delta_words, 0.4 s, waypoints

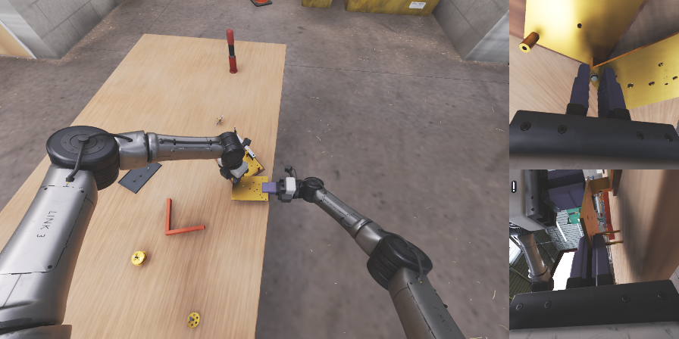R 40 671 308, -100 0 3, 0 100 0, 3. L -74 653 350, 0 100 -1, 78 0 -63, 14. Base. Head 8 60. Camera 711, 0 87 50, 100 0 0

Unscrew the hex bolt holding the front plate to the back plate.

R right 0 tipaway 0 close 3 L down 3 tipaway 0 open 1 B500500500
